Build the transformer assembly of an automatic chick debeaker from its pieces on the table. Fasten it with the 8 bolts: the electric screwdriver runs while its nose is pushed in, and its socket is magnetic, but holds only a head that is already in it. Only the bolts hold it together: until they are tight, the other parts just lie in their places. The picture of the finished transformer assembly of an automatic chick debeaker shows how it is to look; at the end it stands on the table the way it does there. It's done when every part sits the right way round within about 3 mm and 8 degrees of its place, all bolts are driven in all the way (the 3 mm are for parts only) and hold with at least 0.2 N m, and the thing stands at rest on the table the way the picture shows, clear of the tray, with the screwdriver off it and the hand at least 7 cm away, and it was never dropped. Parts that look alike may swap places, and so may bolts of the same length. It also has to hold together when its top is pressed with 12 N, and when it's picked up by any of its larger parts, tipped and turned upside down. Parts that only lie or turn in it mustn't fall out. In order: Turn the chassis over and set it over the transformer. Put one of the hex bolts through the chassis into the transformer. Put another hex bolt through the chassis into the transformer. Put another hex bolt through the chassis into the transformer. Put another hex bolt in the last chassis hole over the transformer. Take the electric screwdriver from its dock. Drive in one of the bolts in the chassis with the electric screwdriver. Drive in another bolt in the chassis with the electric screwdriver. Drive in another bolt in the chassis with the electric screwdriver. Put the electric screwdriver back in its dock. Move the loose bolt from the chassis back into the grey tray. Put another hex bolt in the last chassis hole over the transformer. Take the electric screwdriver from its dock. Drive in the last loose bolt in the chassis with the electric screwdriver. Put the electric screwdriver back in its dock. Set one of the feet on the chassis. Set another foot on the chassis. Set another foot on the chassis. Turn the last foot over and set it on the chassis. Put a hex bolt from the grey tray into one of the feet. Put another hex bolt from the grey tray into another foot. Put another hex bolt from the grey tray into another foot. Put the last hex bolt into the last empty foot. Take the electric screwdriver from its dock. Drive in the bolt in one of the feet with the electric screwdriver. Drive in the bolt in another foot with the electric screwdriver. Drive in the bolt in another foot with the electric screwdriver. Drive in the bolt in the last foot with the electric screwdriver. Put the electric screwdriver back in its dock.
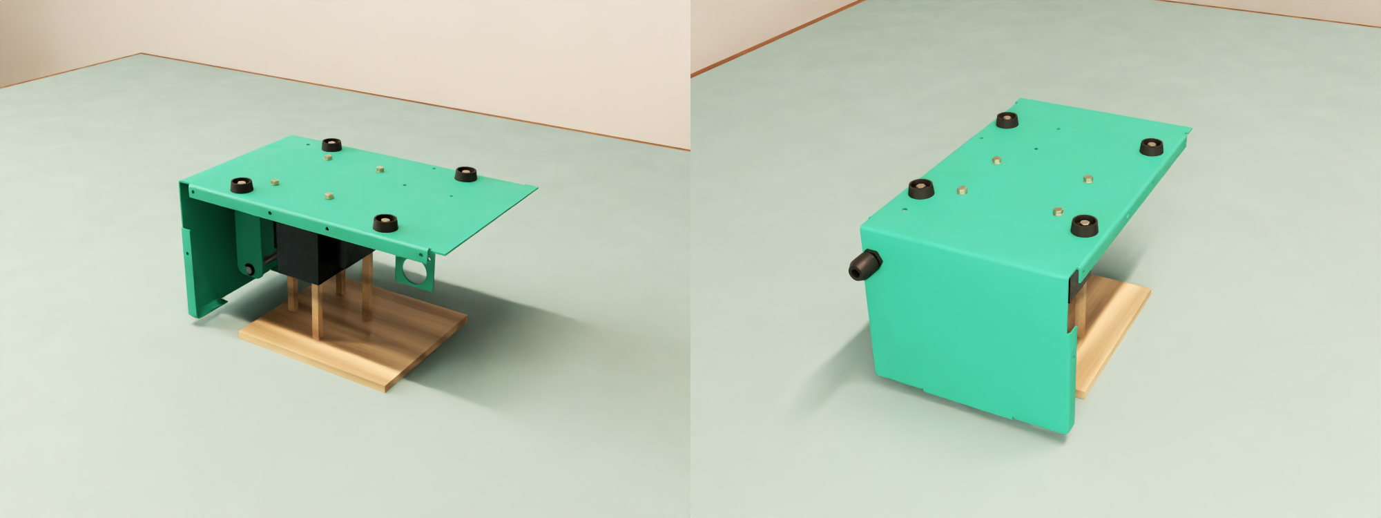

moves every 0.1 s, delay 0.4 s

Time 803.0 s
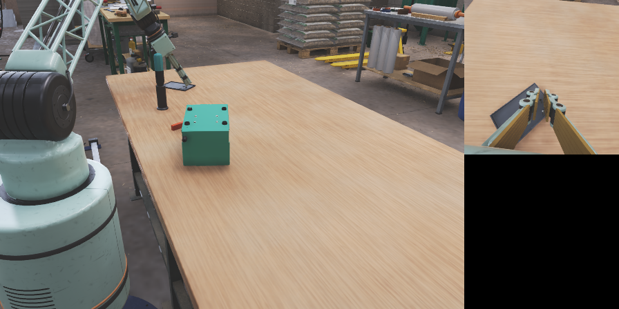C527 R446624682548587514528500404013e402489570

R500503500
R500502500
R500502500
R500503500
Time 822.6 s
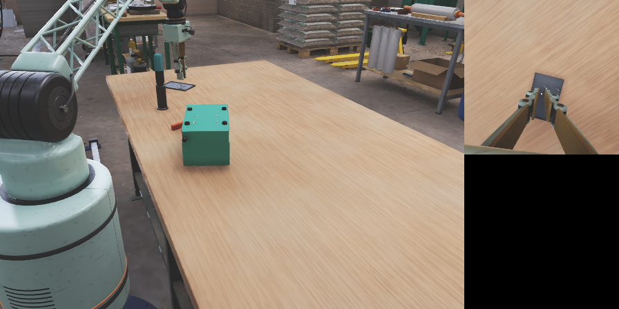C527 R439619690503600504461504408016e420501575

R500501498498519502500
R500501498498519502500
R500500498498518502500
R500500498498518502500
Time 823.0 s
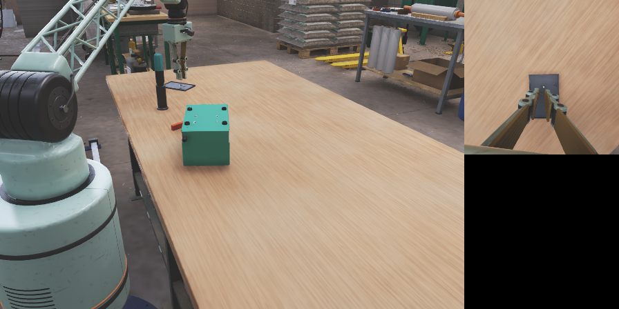C527 R439619689501600502438502421016e421503575

R500501498498519501500
R500500498498519501500
R500500498498519501500
R501501498498518501500
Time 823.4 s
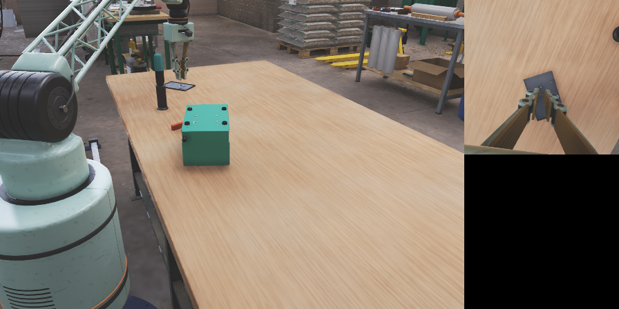C527 R439619688498600499417498444016e422506576

R500501498498518501500
R500501498497519501500
R500500498497519501500
R500501499497518501500
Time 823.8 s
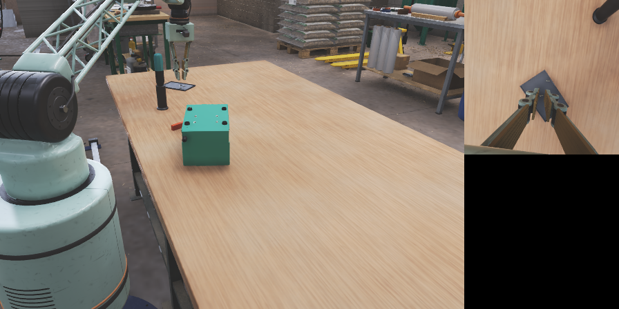C527 R439619688497600497406496466016e423507577

R500501498497518501500
R500501499497519501500
R500501498497519501500
R499502498497518500500
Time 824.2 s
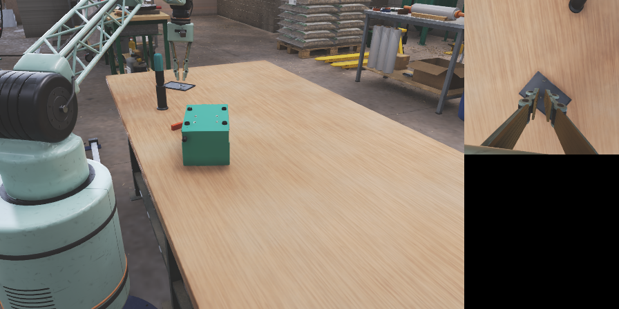C527 R439619687494600495400494493016e424510578

R499501498497518500500
R499501498497518500500
R501501499497518500500
R500501499497519500500
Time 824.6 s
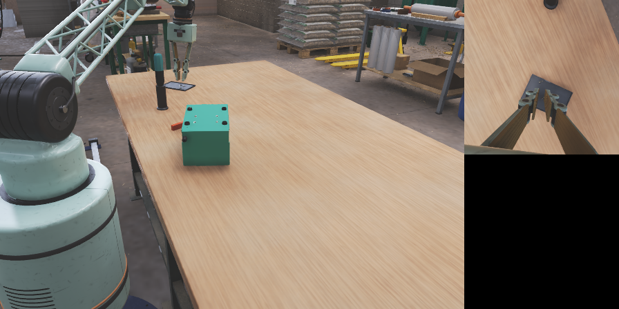C527 R439620686492599493402493520016e425513578

R500502498496519500500
R500502498496518500500
R500503499496517500500
R500503498497515500500
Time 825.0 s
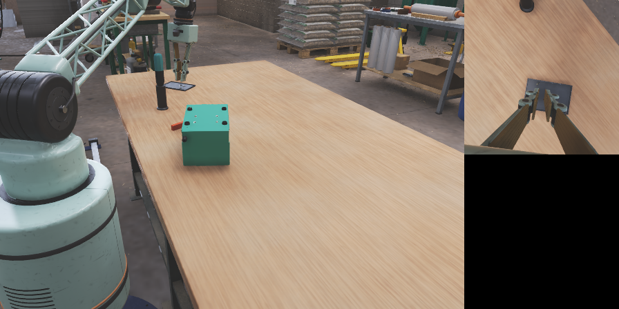C527 R439620686490599491411495546016e426516579

R500506499498511501500
R500509499
R501509500499501500500
R500505499
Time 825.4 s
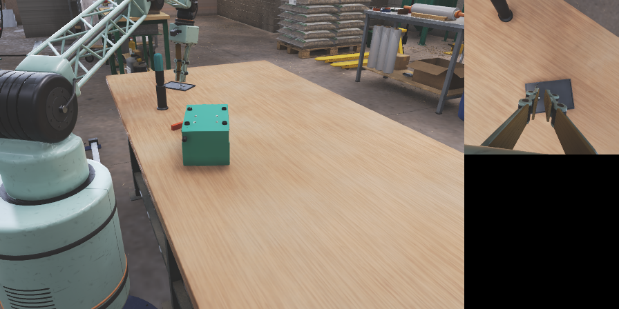C527 R439621685488599488426499567016e427520580

R500501500
R500500499500500500500
R500500500
R500500500
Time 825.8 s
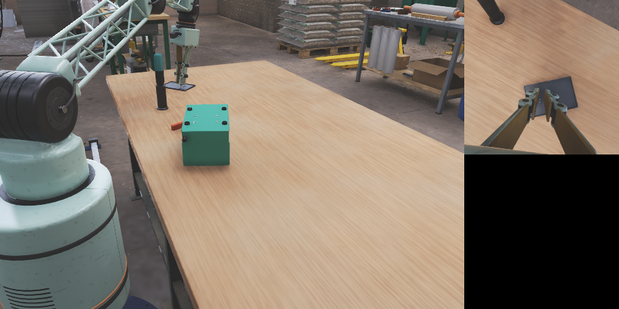C527 R439624685486598488431499572016e428522581

hold
hold
hold
hold
hold
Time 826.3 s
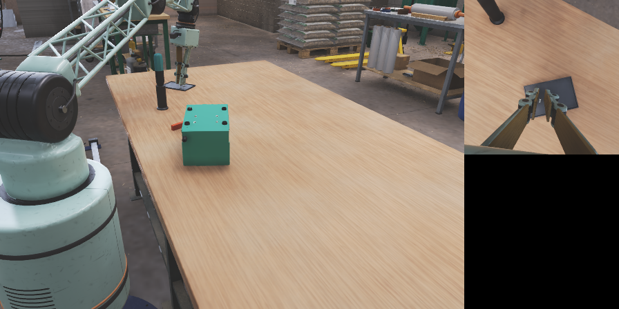C527 R439624685486598488431500572016e428523581

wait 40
R500501500500500500503
R501502500498499501503
R501503499497498502494
R502504499497497503500
R501503499497498502500
R501505500498499501500
R499506499
R499503499
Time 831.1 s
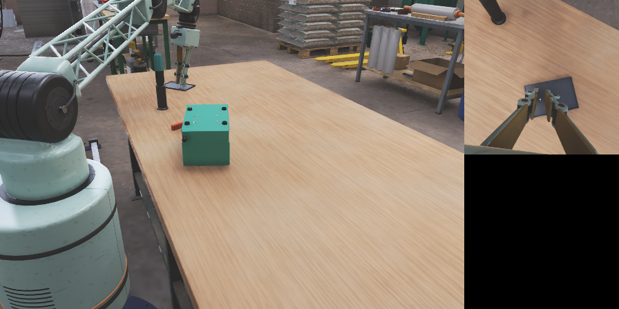C527 R439625684485598485430500571010e429530582

R500504500
R500504500
R500502500
R500503500
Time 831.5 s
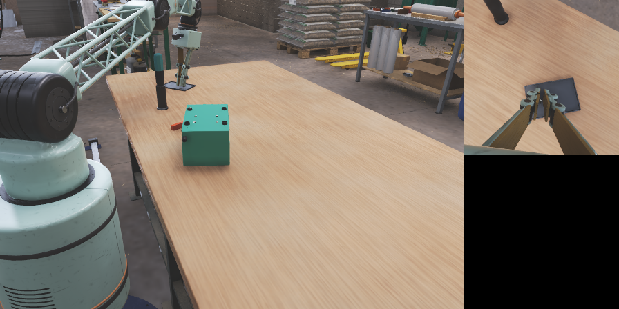C527 R439626684484597483428501570010e429536583

R500503500
R500503500
R500500500
hold
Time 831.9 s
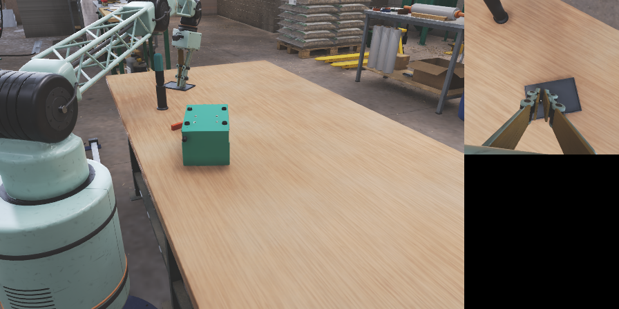C527 R439628684484597483429501570010e429537584

hold
hold
hold
hold
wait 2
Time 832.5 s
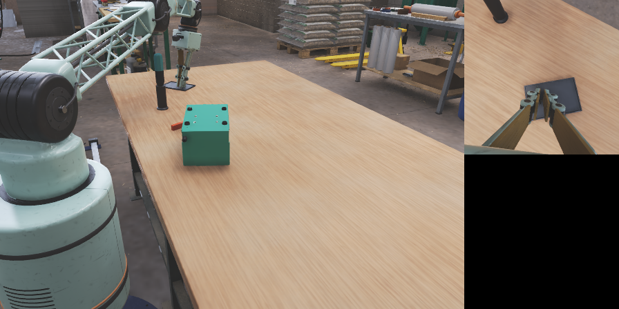C527 R439628684484597483429501570010e429537584

hold
hold
hold
hold
hold
hold
hold
R500500500500500500497
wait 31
R500499500
R500494500
R500487500
R500480500
R500477500
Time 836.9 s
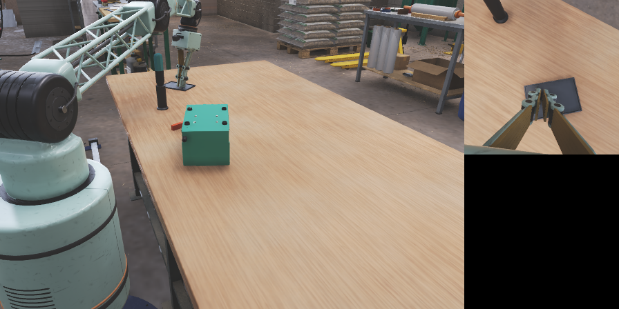C527 R439628684484597483429501570006e429537584

R500479500
R499485499
R499493499
hold
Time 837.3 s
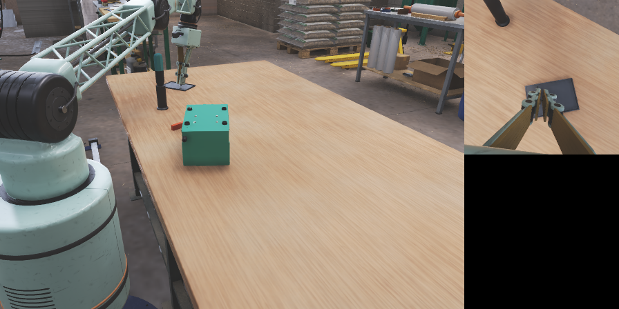C527 R439622684484597483429501570006e429535583

hold
hold
hold
B493497500
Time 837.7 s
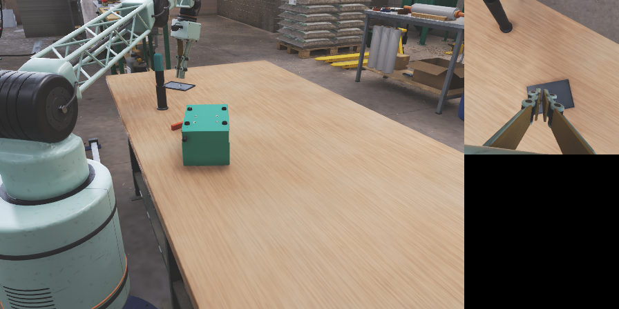C527 R439616684484597483428500570006e429534583

B481491500
B466483500
B455478501
B448476501
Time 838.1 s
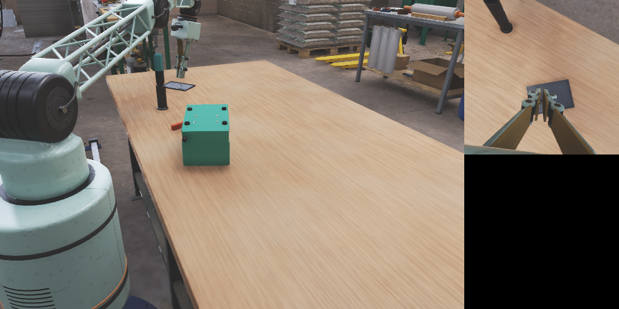C527 R439616684484597483428501570006e429535583

B448476501
B455478500
B466484500
B480491500
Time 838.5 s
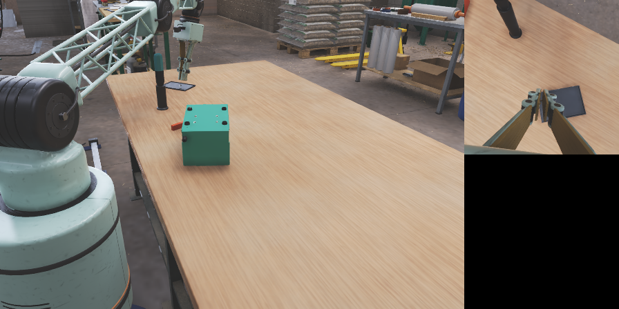C527 R445616669484597482428501570006e436536565

hold
hold
hold
hold
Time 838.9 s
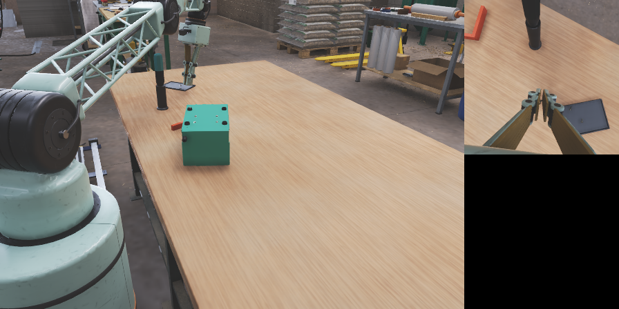C527 R452616653484597483428500570006e442534552

hold
hold
hold
hold
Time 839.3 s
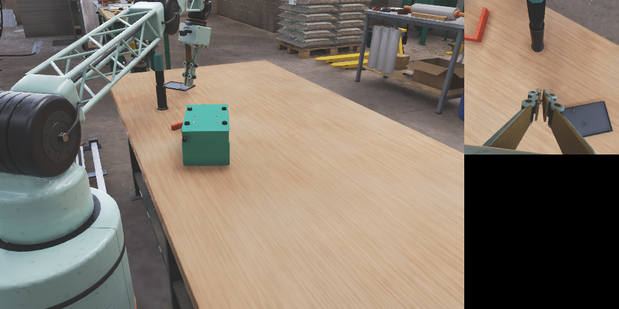C527 R452616651484597483428500570006e443534550

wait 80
R500499499
R502497494
R505493488499500500500
R509485480497500500500
R511479474495500500500
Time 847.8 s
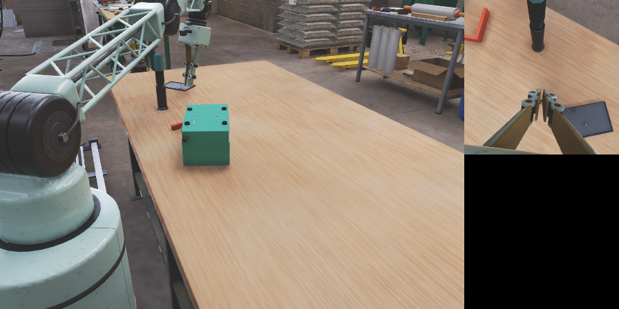C527 R452616651484597483428501570006e443534550

R510469469495497498500
R507464466495493496500
R504468458492490494500
R503477451489489494500
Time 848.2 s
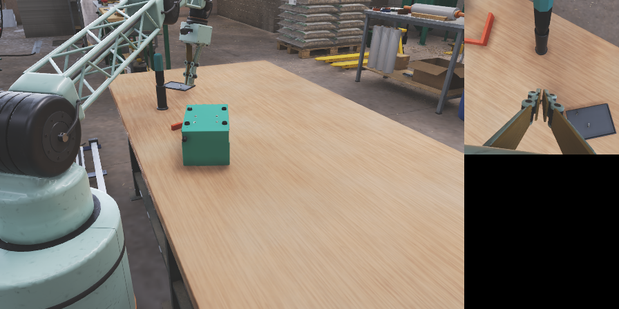C527 R454614647484597481428502570006e444524547

R502485446487488494500
R502487444486487495500
R503488445485487495500
R503488445485487495500
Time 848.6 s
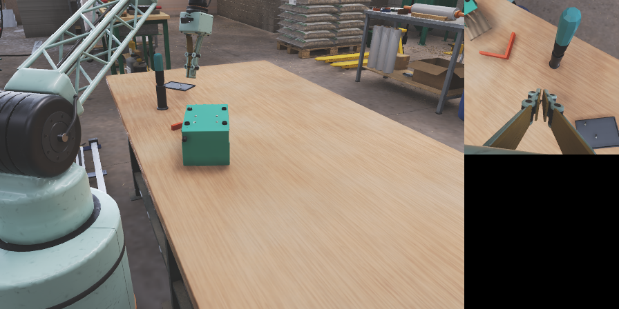C527 R458601632489596473423509564006e443503541

R502488445485486496500
R502488445484486496500
R503489445483487497500
R503488445483487497500
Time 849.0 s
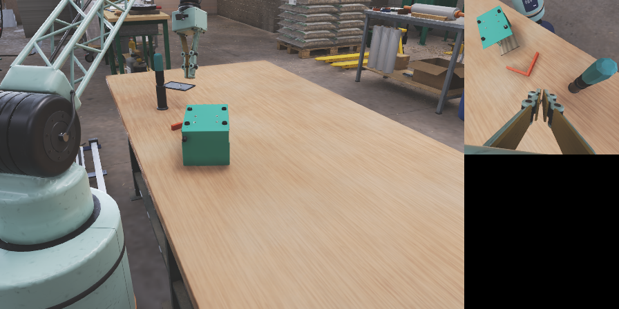C527 R459596609502591458415524547006e437487534

R503488446484486497500
R502489448483486498500
R502489448483487498500
R503489450483488498500
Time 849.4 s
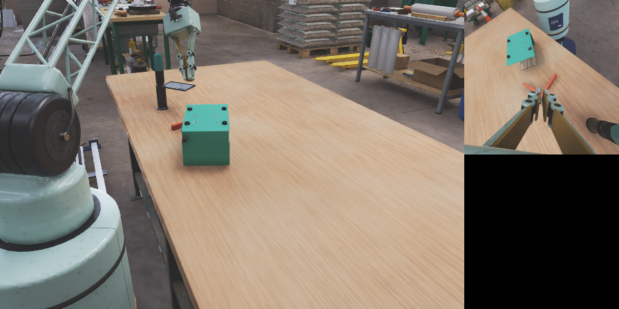C527 R460592586515581443409534525006e432475528

R501489450483488499500
R502491453482488499500
R502492454482488499500
R502494456482488500500
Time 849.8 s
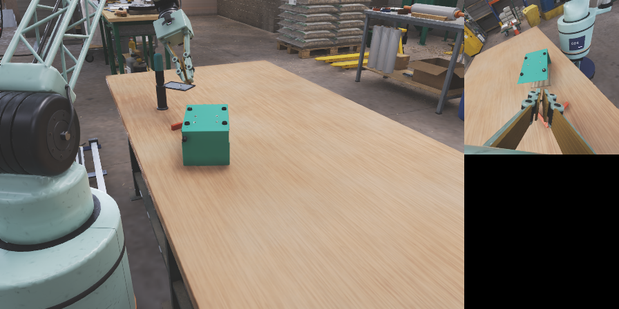C527 R462587561531565431408540496006e424465521

R502495457482489500500
R501496459482490500500
R501497461482490500500
R501499462482491500500
